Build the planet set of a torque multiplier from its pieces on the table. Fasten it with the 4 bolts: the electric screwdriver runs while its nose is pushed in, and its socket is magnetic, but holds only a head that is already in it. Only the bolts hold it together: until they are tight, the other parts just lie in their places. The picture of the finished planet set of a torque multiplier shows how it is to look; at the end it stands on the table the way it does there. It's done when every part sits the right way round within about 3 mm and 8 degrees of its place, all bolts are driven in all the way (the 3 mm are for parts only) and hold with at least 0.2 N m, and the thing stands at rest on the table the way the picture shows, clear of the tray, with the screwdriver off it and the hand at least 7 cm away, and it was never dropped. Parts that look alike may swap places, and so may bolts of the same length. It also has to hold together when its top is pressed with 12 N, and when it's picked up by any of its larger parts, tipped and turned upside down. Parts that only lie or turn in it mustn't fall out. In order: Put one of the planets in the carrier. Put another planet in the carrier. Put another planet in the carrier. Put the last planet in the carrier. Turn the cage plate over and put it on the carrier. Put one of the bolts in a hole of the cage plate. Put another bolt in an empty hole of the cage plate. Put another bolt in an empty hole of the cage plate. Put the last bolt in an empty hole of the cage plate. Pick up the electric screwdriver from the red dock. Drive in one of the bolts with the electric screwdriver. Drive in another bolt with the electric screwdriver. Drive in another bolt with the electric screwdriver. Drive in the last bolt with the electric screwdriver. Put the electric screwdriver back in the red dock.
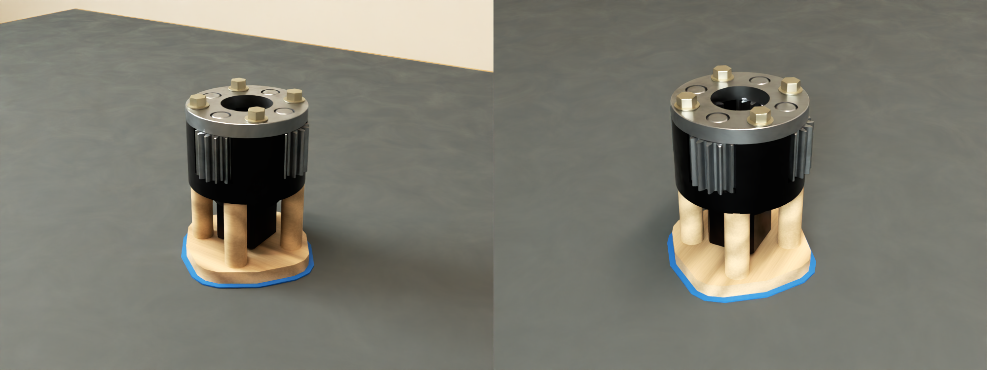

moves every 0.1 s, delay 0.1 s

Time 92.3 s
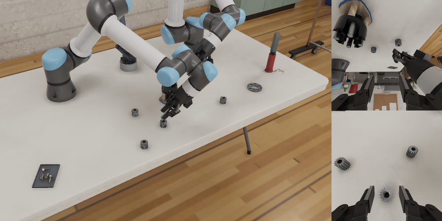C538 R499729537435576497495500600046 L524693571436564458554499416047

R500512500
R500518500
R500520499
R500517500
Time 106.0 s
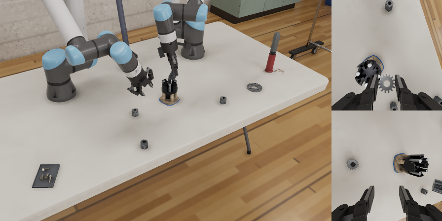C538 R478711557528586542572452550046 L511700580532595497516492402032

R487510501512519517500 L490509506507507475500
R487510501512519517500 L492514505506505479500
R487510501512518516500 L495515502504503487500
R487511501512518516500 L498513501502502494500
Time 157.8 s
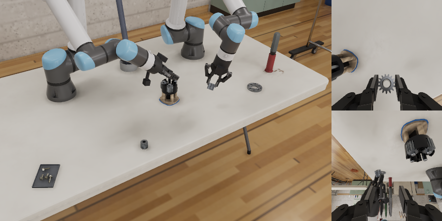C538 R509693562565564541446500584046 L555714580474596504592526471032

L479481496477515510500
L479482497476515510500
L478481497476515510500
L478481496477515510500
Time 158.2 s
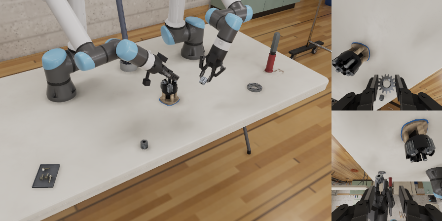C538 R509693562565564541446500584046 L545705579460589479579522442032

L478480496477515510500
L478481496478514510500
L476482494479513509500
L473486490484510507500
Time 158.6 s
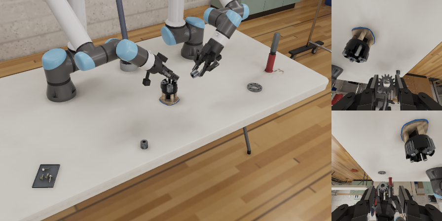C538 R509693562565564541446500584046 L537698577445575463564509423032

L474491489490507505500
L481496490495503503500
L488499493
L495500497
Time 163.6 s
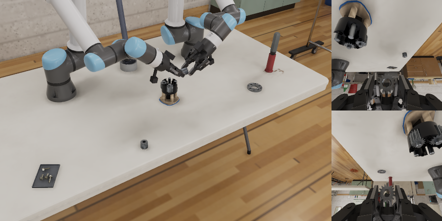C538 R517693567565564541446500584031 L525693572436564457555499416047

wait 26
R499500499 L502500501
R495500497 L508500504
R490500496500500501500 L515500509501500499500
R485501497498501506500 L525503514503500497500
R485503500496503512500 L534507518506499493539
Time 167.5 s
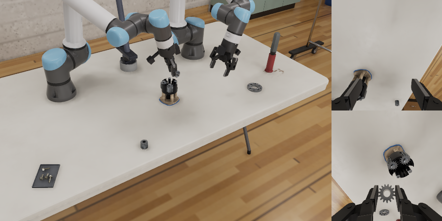C538 R509698577517597516466490594031 L567708593474595485562504421086

R499504520493507525500 L548519521516497480500
R499505520493507526500 L548518521516497480500
R499504520493507526500 L548518522516497479500
R498505520493507526500 L548518522516496479500
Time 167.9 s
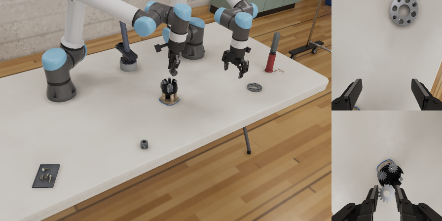C538 R507699586476597503482493598031 L590717604505599511567505426086

R498505520493507525500 L548517522516497480500
R498508519494507524500 L549518522516497479500
R499513515495505520500 L548518521515497479500
R499517511497504515500 L543520519514498481500
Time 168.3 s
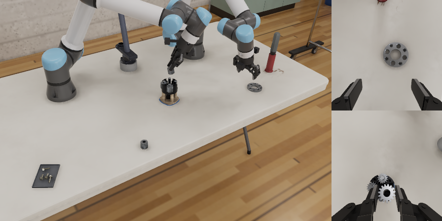C538 R506702594445584497493499600031 L611725614530589534572502431086

R499515505498502508500 L531523513511498486500
R500511502500501503500 L519524508507499491500
L509519503503500495500
L503513501
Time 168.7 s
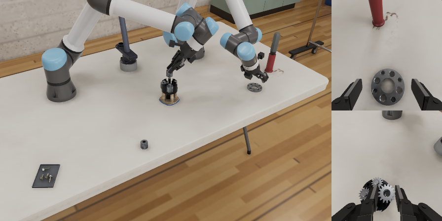C538 R506707597436577496495501600031 L622734620542578547574500433086

hold
hold
L500500499
hold
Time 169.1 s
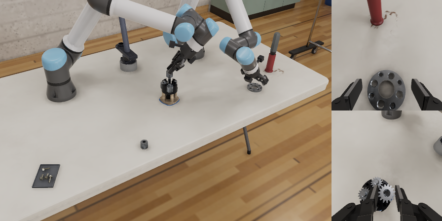C538 R506707596437577496496501600031 L623737620543577547574499433086

hold
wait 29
R501501500499500500500
R501504500499500499500
R500505501499499499500
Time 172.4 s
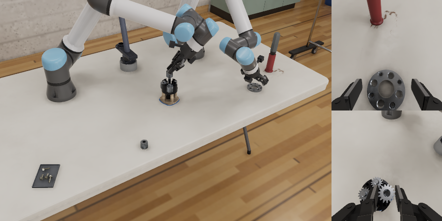C538 R506708597437577496496502600031 L623737620543577547574499433086

R500505500
R501505500
R501505500
R501505500
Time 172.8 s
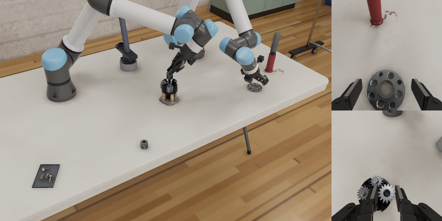C538 R506710597437578495495502600031 L623737620543577547574499433086

R500506500
R500505500
R500505500
R500505499
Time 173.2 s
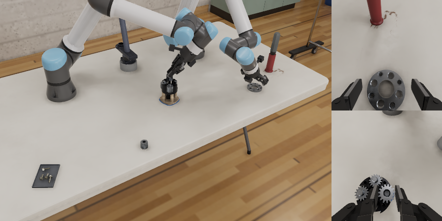C538 R506713597437578495495502600031 L623737620543577547574499433086

R500506500
R500506500
R500505500
R501505500
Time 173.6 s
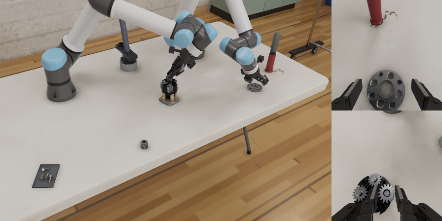C538 R506715597437578495495502600031 L623737620543577547574499433086

R500505500
R500506500
R500505500
R500505500
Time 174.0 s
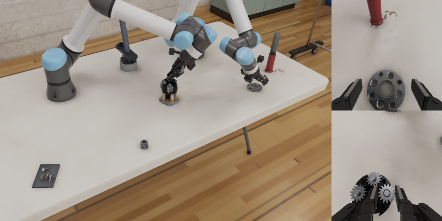C538 R506718597437578495495502600031 L623737620543577547574499433086

R500505500
R500505500
R500504500
hold
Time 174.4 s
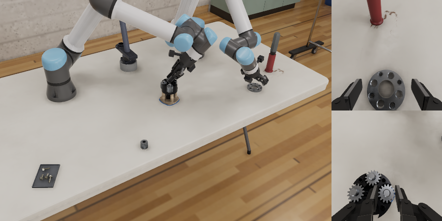C538 R506720597437578495495502600031 L623737620543577547574499433086

hold
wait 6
R500502500500500499515
R500500500500500499508
hold
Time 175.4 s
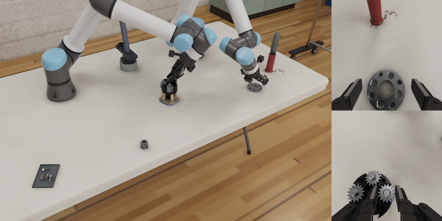C538 R506720597438578495495502600048 L623737620543577547574499433086

hold
hold
hold
hold
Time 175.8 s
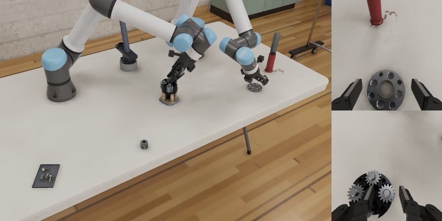C538 R506720597438578495495502600038 L623737620543577547574499433086

hold
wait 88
R500499500
R500496500
R500492500
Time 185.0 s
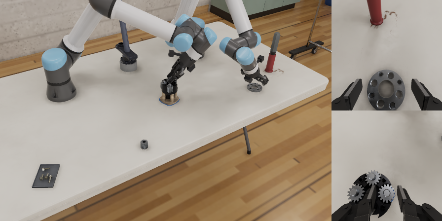C538 R506719597438578495495502600039 L623737620543577547574499433086

R501487500
R500483498
R497480490500501500500
R494482480500502500507
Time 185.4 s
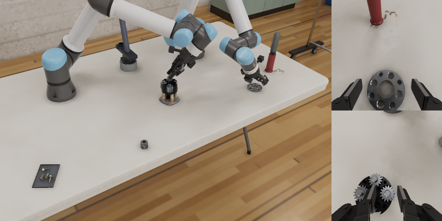C538 R506712595438578495495502600039 L623737620543577547574499433086

R490493467500503501500
R487503456500504501500
R485506451500504501500
R484506450500503500500
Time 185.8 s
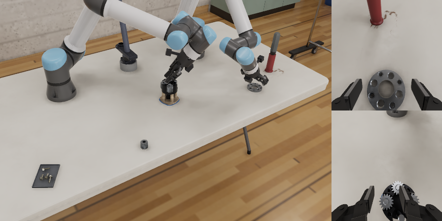C538 R501711577437578499501502600046 L623737620543577547574499433086

R485507452500503500500
R485507452500504501500
R485507453500504501500
R485507452500503500500
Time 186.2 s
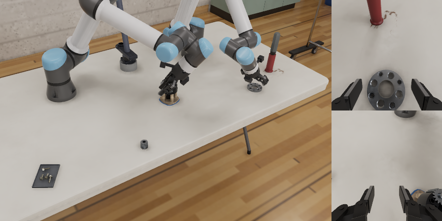C538 R495714556437577503507501600046 L623737620543577547574499433086

R485506451500503500500
R485506451500503500500
R484506451500504500500
R485506453500504501500
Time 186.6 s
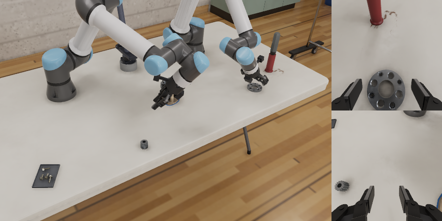C538 R489717536437577507511500599046 L623737620543577547574499433086

R485507452500503501500
R485507452500503500500
R485506453499503500500
R486508457499503501500
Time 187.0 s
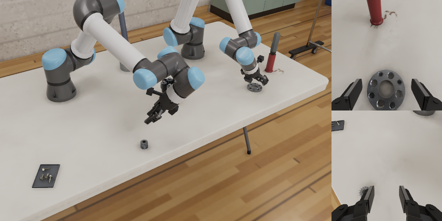C538 R482720513437577511518500598046 L623737620543577547574499433086

R490515468500502501500
R494521480500501500500
R498519491
R499512497
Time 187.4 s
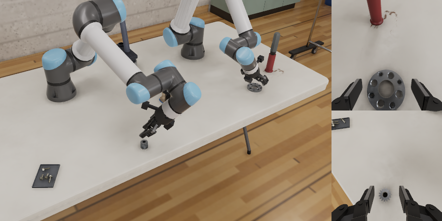C538 R479727503437577513520500598046 L623737620543577547574499433086

R500506500
hold
hold
hold
hold
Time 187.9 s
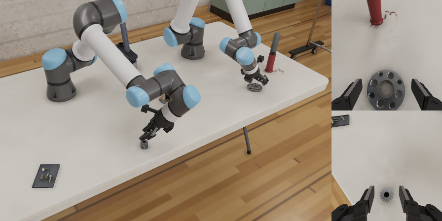C538 R479729503437577513520500598046 L623737620543577547574499433086

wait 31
R500503500
R500508500
R500515500
R500519499
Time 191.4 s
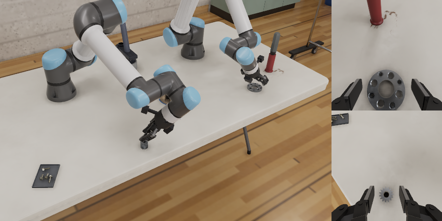C538 R479731503437577513520500598046 L623737620543577547574499433086

R499518500
R499512500
R500507500500500500500
hold
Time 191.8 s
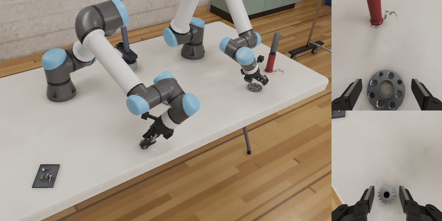C538 R479738502437576513520500598046 L623737620543577547574499433086

hold
R500499500500500500473
hold
R500500500
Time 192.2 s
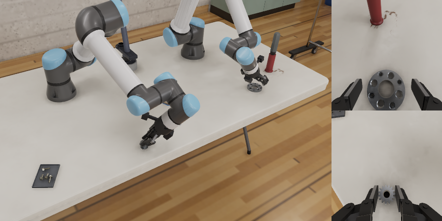C538 R479738502437577513520500598031 L623737620543577547574499433086

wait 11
R500498500
R500492500
R501483503500502500500
R505476511500505500500
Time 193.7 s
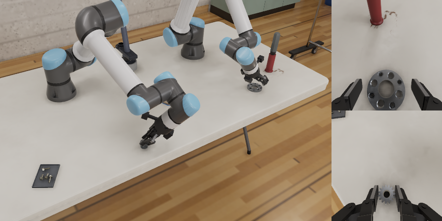C538 R479736503437576513520500598031 L623737620543577547574499433086

R510474522500510500500
R515477536500516500500
R519481546500521500500
R521483550501522500500
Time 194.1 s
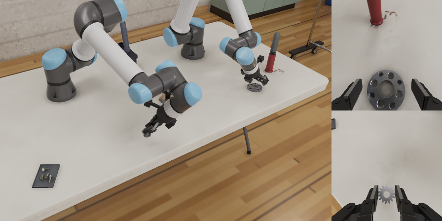C538 R484725515441577524538501592031 L623737620543577547574499433086

R521483550501522500500
R520483550501523500500
R521483550501523500500
R521483550501523500500
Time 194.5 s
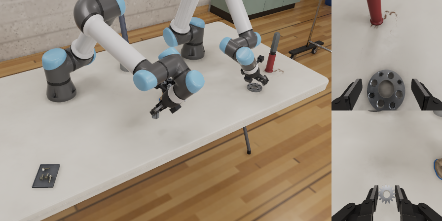C538 R492718537451577541566501575031 L623737620543577547574499433086

R521483550501523499500
R522483550501523499500
R522483550501523499500
R522483549501523499500
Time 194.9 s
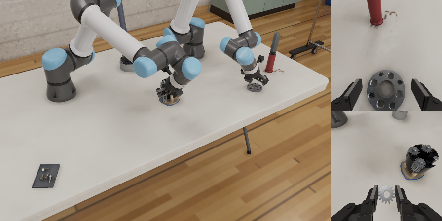C538 R501711559467577555587501549031 L623737620543577547574499433086

R522483549500523499500
R521484549500522500500
R519488546500521499500
R516497537501517499500
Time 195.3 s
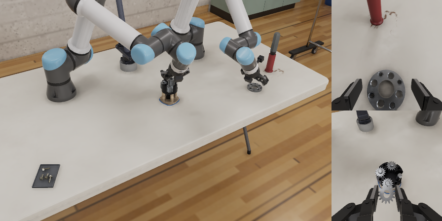C538 R510704581486577562598502519031 L623737620543577547574499433086

R511505526501512499500
R505510512501507499500
R502510503
hold
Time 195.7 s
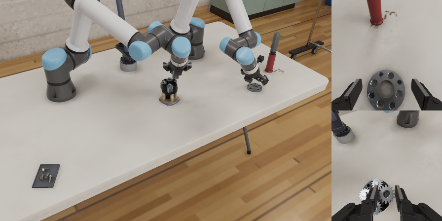C538 R513706590497577564600501504031 L623737620543577547574499433086

hold
hold
R500500500
hold
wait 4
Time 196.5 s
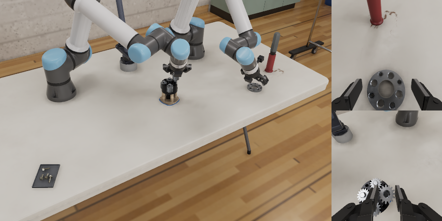C538 R513707590497577564600501504031 L623737620543577547574499433086

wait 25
R500500500
R500502500
R500504499
R500505499
R500505500
R499505500
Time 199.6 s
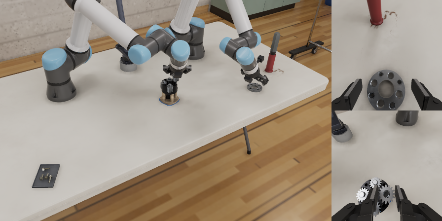C538 R513709590497577564600501504031 L623737620543577547574499433086

R499505500
R500506500
R500506500
R500505499
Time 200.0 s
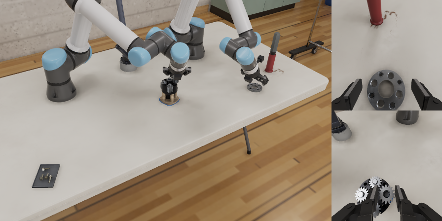C538 R513712590497576564600501504031 L623737620543577547574499433086

R500505499500500499500
R500505500
R500505500
R500506500
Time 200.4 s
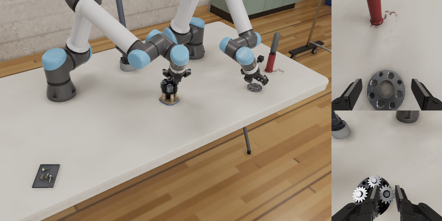C538 R513714590498576564600500504031 L623737620543577547574499433086

R500506500
R500505500
R500505500
R500505500
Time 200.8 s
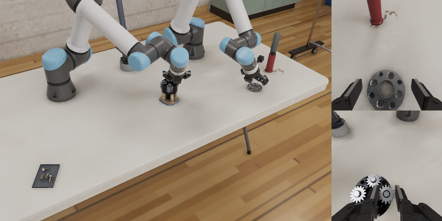C538 R513716590498576564600500504031 L623737620543577547574499433086

R501505500
R501505500
R500505500
R500505500
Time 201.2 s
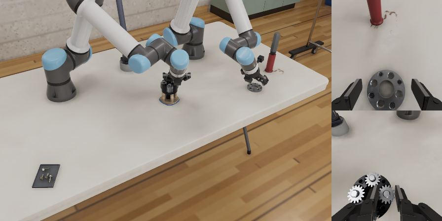C538 R513719590497576564600500504031 L623737620543577547574499433086

R500504500
hold
hold
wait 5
R500503500500500500515
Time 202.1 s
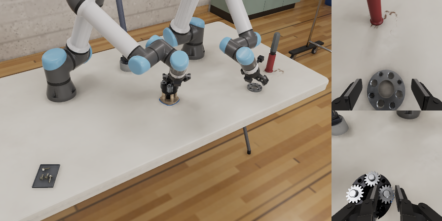C538 R513720590498576564600500504031 L623737620543577547574499433086

R500501500500500500508
R500499500
hold
hold
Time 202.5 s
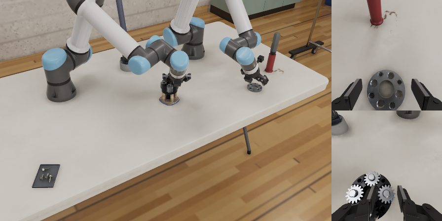C538 R513720590498576564600500504039 L623737620543577547574499433086

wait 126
R500499500 L500502500
R500496500 L499506500
R500491500 L499510500
R500485500 L499515500
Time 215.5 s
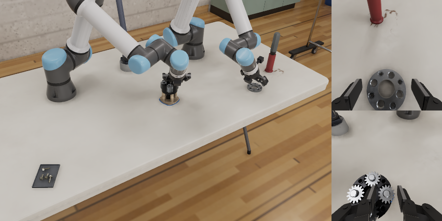C538 R513718590497576565600500504039 L622739620543577547574500433086

R500481498498498498500 L499516500
R499478496495493495500 L499514500
R498481493492487491540 L500508499500500499500
R498487491489483487540
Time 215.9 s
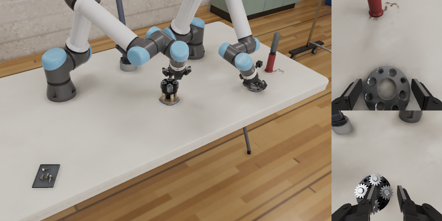C538 R513709588498581559599493514040 L622745620543577547574500433086

R498492489487481485540 L500500500500500500481
R497494488486480484520
R497495488486480484500
R497495488486480484500
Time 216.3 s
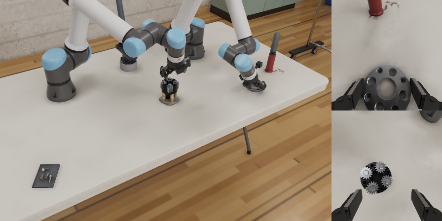C538 R512706583503591542586476545085 L622745620543577547574499433080

R497496488485481484500
R498496488485481484500
R498495489486480484500
R497495489486480484500
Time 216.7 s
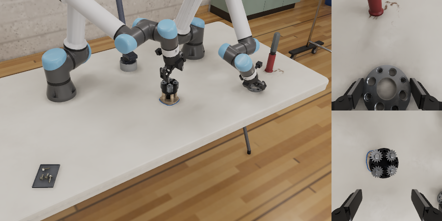C538 R511704577517595526560469574085 L622745620543577547574499433080

R497495489485481484500
R497495488485481484500
R498495489486481484500
R498495490486480484500
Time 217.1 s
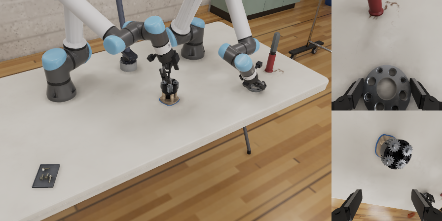C538 R510702572534593514528476593085 L622745620543577547574499433080

R498495490486480484500
R498495489486480484500
R498494489486481484500
R498495489486481484500
